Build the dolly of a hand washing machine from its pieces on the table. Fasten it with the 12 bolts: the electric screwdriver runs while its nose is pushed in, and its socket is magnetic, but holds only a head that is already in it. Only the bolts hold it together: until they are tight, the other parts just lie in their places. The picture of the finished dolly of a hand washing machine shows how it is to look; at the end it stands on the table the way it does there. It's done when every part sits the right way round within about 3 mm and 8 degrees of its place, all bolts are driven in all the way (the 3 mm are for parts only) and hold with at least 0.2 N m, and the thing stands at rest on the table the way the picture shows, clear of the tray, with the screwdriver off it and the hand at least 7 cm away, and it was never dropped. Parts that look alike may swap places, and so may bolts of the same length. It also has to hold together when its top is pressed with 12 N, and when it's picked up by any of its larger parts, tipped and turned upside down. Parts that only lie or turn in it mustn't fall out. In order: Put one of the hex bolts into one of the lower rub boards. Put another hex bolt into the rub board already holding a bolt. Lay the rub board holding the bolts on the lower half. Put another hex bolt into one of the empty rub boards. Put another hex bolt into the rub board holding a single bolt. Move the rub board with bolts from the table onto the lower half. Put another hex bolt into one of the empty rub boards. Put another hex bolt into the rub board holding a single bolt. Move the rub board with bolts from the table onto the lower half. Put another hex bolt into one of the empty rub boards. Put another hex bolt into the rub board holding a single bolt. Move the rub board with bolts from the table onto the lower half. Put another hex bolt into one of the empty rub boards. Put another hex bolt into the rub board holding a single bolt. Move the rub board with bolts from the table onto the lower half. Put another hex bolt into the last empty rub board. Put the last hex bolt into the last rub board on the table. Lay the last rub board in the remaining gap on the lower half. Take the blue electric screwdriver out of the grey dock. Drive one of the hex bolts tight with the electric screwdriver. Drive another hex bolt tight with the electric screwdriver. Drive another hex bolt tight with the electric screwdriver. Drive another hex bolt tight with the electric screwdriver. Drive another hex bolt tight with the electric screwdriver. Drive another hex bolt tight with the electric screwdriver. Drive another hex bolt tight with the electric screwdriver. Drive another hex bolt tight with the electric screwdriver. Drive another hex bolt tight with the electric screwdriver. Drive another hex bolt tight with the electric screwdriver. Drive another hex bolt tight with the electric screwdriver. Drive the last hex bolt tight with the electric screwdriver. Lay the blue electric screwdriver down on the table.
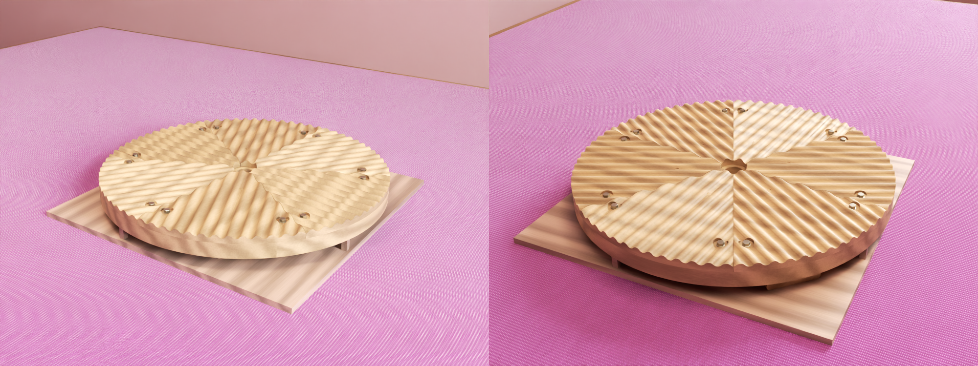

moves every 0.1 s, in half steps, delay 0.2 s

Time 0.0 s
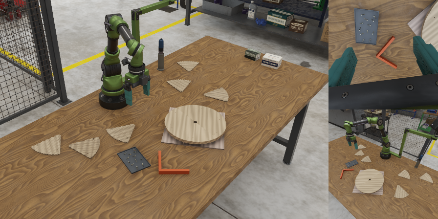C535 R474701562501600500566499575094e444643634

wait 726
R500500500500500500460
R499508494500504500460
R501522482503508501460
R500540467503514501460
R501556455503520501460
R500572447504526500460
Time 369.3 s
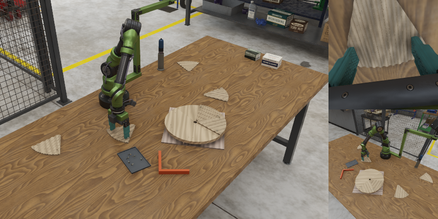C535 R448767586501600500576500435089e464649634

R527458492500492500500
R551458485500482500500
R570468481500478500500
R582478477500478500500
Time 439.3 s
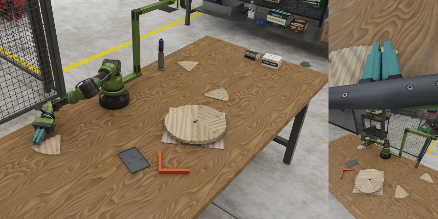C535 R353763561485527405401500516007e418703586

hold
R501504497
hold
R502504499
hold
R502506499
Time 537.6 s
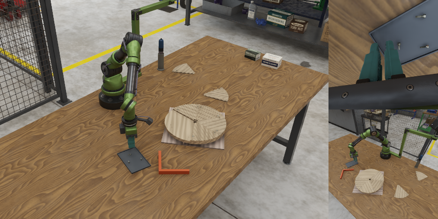C535 R463761553499600502518502402012e467661617

R489502485
R498500496498500501500
hold
hold
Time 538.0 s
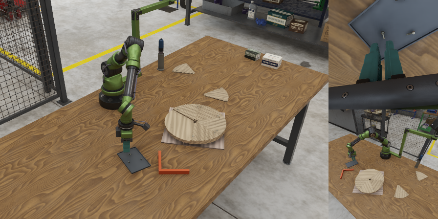C535 R460761549496600500513500401012e467663615

hold
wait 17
R507506501
R519514502500498500500
R528518503500496500500
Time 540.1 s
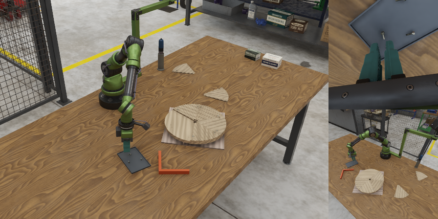C535 R461761549496600499514500401012e468663616

R529520502500494500500
R522520501
R512518501500498500500
R504514500
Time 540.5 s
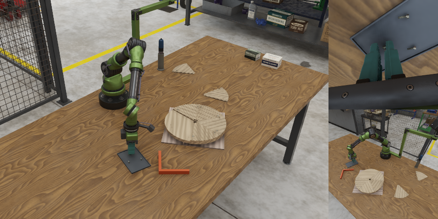C535 R466766550496600499517500401012e470665615

R502510499
R500506500
R500506500
hold
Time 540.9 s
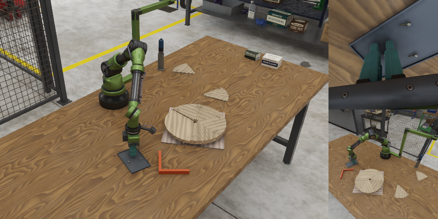C535 R467768549496600499517500402012e471666614

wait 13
R500502500500500500497
hold
hold
hold
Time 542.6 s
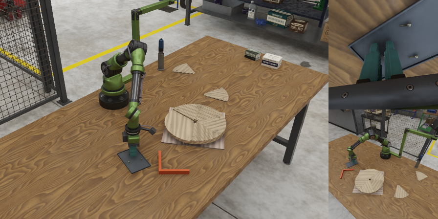C535 R467768549496600499517500402009e471667614

R500502500500500500497
hold
hold
hold
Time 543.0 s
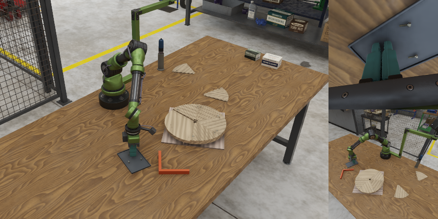C535 R467768549496600499517500402007e471667614

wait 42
R501488502
R503472505500498500500
R517464523500492496500
R536468549501484488500
R552474571501478484500
R561480584501476484500
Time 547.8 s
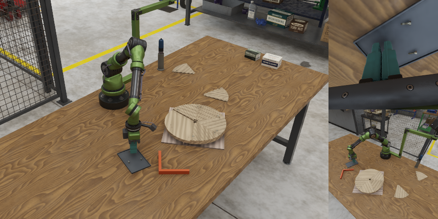C535 R469763553499600499521500402007e469660620

R562482590501476484500
R563482590504476485500
R562482590506476484500
R561482593508476483500
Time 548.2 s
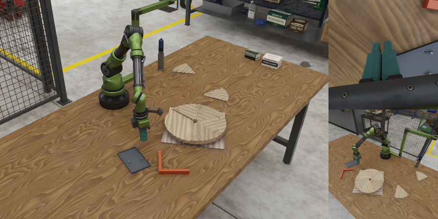C535 R482758571511599500538496408007e465651631

R559482594509476485500
R557484595509474485500
R555486596509474485500
R552488597510476484500
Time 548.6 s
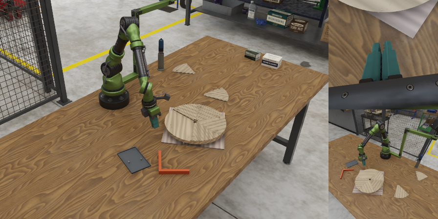C535 R495754591521597508554495416007e459645640

R548490599511476486500
R545490603511474486500
R543492603512474488500
R540492605514476487500
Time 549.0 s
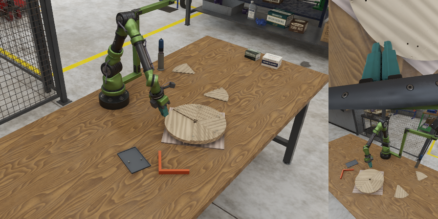C535 R506752612529594519568494427007e456643645

R535494605515476489500
R533496606513476490500
R533496606515474491500
R533496606515474491500
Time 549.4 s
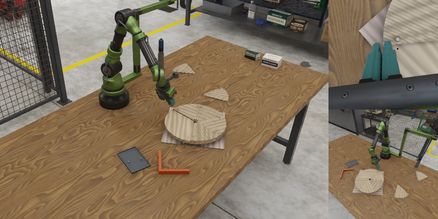C535 R515750635532589534580493440007e456642649

R532496607515476491500
R528498608516476492500
R525500607517474494500
R525500607517474494500
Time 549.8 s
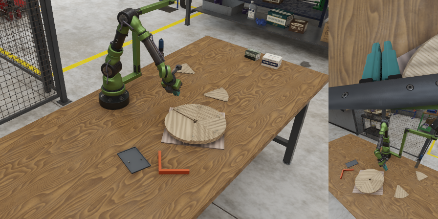C535 R522750658530582549589494455007e460643650

R525502607517476494500e542516514
R524502608515476495500
R519504608516474497500
R515504608519474498500
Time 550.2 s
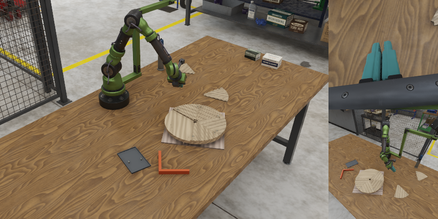C535 R527750681523574563596494472007e468647653

R512504607519476498500
R513504609517476499500
R511506610516474501500
R508508609517474503500
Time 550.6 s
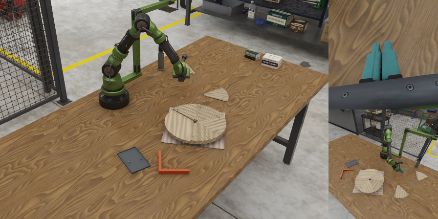C535 R531751705510565576599495490007e479653656

R506508608517474503500
R503510607517476503500
R500510606517476503500
R499512606518474505500
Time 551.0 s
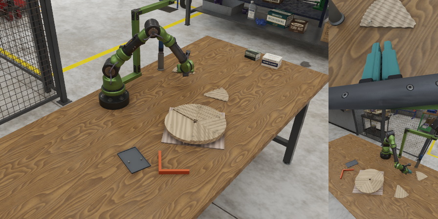C535 R533752729493555583599497510007e491664662

R498512605516474506500
R496512601514476507500
R495512590514478507500
R497512579511480506500
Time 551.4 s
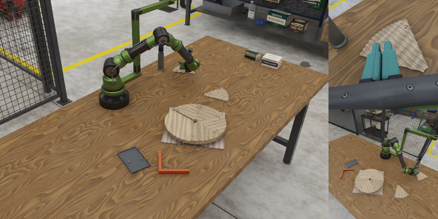C535 R532755752474544586596499529007e501679672

R499508560509486505500
R499504545506490504500
R500504524
R501502511
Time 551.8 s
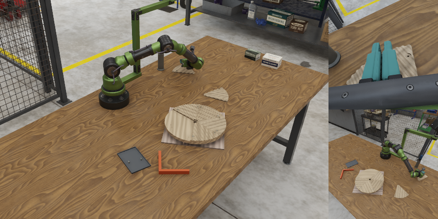C535 R532757767461535585591500542007e504692681

R501500502500500500500
hold
hold
hold
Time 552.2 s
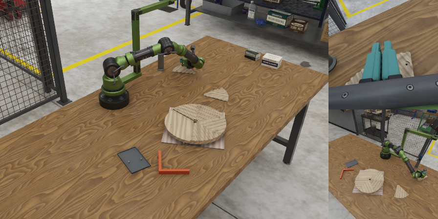C535 R531757770459534585590500543007e504693682

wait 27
R507502501
R519508507e507528501
R528514513
R536516516e510556511
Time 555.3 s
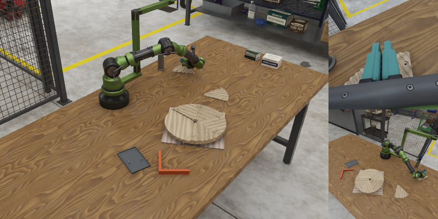C535 R533758770459535585590500543007e505695682

R531516514
R522514510
R511512506
R505510502e504518494
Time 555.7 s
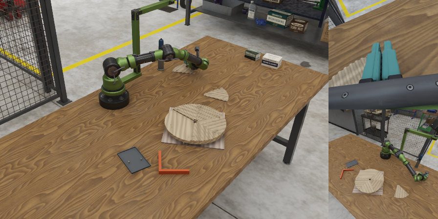C535 R539761773459534584590500544007e506706685

R500508500
R500506500
R500504500
R500504500
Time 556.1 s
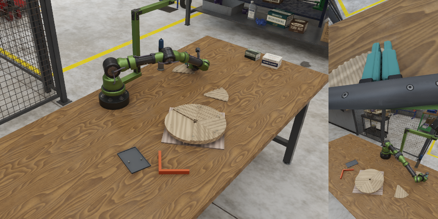C535 R540763773459534585590500543007e507709684

hold
R500502500
hold
hold
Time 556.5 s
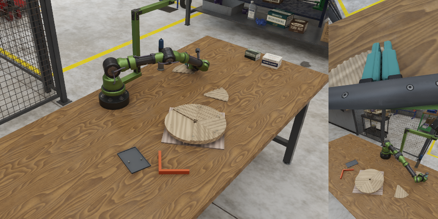C535 R540763773459534585590500543007e507709685

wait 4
R500502500
hold
R500502500
R500500500500500500507
hold
R500500500
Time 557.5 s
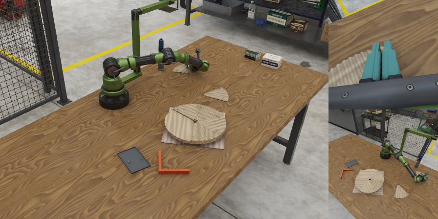C535 R540764773459534585590500543007e507709685

hold
hold
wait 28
R500494500499500498500
R500482500498500496500
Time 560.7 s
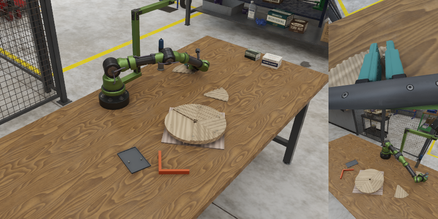C535 R540764773459534585590500543014e507709685

R499478498492498493540
R498484496483496486540
R497490495477494480540e490452502
R497492493474494477540e491454495
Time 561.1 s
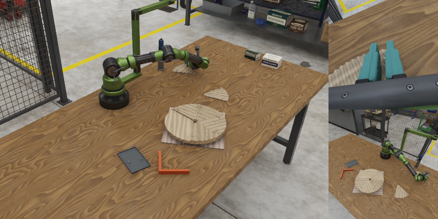C535 R540760773460542582589498545014e506703685

R496492491473494475540e489454496
R495490489473492475540e487456501
R493492490471490476531e485460505
R493492490471490476500e485464509
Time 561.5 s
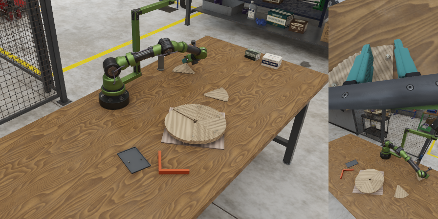C535 R539758771466564569586491550052e503693685

R492492488471490476500e483466510
R490490487470490479500e484470512
R490492487470490479500e484474514
R491494486470490479500e483478516
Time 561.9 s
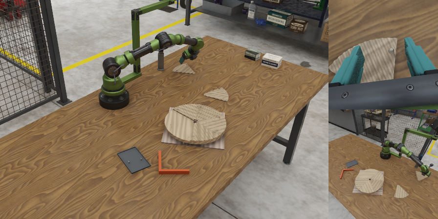C535 R537757768474582551580489558068e500686687

R490494487471488480500e484482518
R491494485471488480500e484486518
R491494485469488481500e486490517
R488498484469488481500e492498517
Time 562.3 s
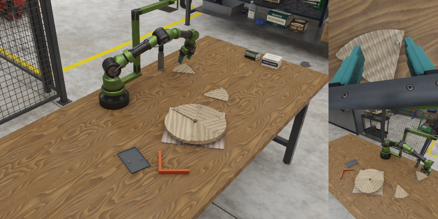C535 R535755765485594530574491567068e496681690

R489498485472488482500e497506512
R491498485474490486500e502512508
R494498487479492488500e503514507
R496500491485494491500e503512505
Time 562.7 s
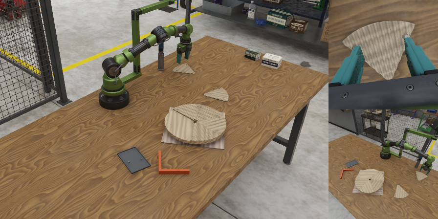C535 R532755762495600508567497574068e496682693

R497500495491496495500
hold
hold
hold
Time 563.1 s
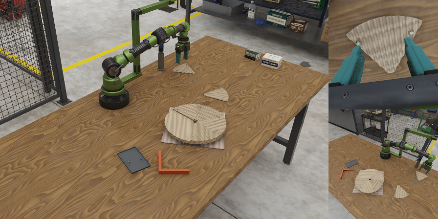C535 R532755761499600500564500576068e496683693

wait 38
R500506500e505508497
R500522500e512520497
R503534501499500498500e515530495
R503538501
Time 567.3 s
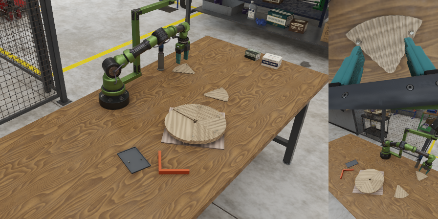C535 R532757761499600500564500576068e497685693

R501534502e514530496
R500528500
R500522500
R500518500e507518497
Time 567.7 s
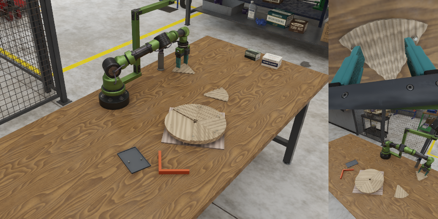C535 R532764761500600500564500576068e500691692

R498514501
hold
hold
R500500500
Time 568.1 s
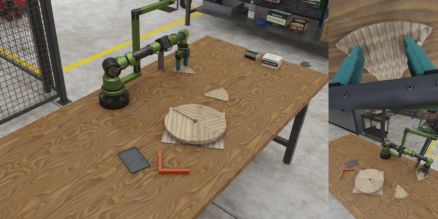C535 R532767761500600500564500577068e501694692

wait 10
R500500500500500500510
hold
hold
hold
hold
hold
hold
hold
R500500500500500500504
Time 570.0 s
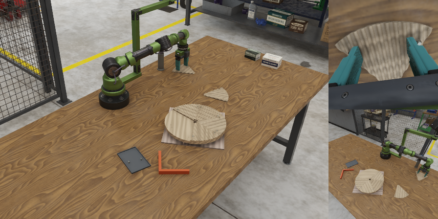C535 R532767761500600500564500577078e501694692

hold
R500500500500500500503
hold
hold
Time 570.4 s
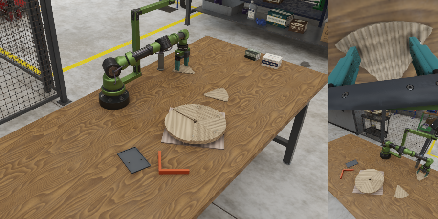C535 R532767761500600500564500577085e501694692

hold
R500500500500500500509
hold
hold
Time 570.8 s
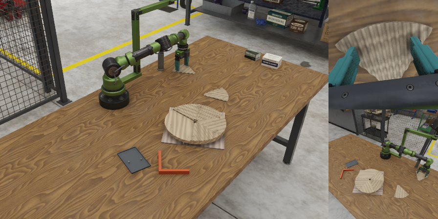C535 R532767761500600500564500577087e501694692

hold
hold
hold
hold
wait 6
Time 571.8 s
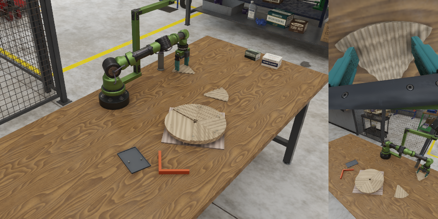C535 R532767761500600500564500577089e501694692

hold
hold
hold
hold
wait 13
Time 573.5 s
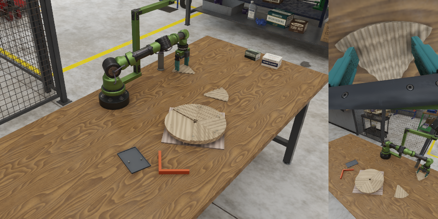C535 R532767761500600500564500577089e501694692

hold
hold
hold
hold
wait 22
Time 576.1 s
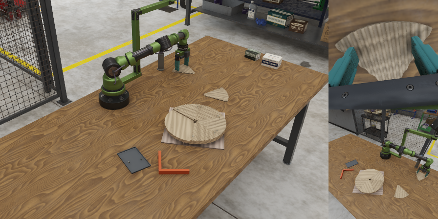C535 R532767761500600500564500577089e501694692

hold
hold
hold
hold
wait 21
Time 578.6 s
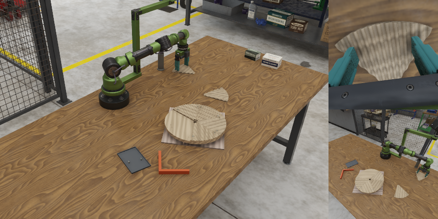C535 R532767761500600500564500577089e501694692

hold
hold
hold
hold
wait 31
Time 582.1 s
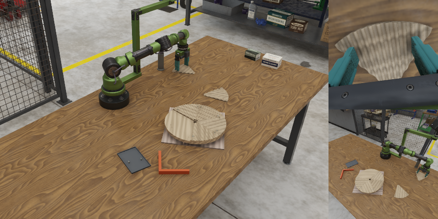C535 R532767761500600500564500577089e501694692

hold
hold
hold
hold
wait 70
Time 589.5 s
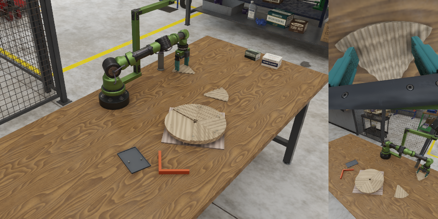C535 R532767761500600500564500577089e501694692

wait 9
R500494500
R500480500
R502464490500498500500
R505458467500496500500
R507462444500494500500
R507474424500494500500e512468426
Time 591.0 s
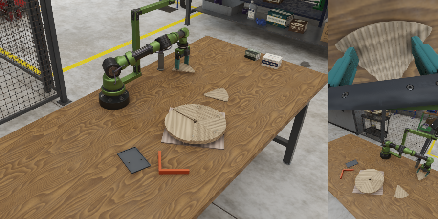C535 R532762759500600500564500577089e501689689

R509484414498494501500
R510488412498494501500
R510486412500492500500
R509486410500492500500
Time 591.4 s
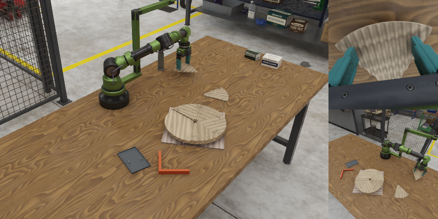C535 R534757743500600500560500580089e502682672

R507486411498494501500e492478425
R504488412499494503500
R504488412499492503500
R502490413498492501500
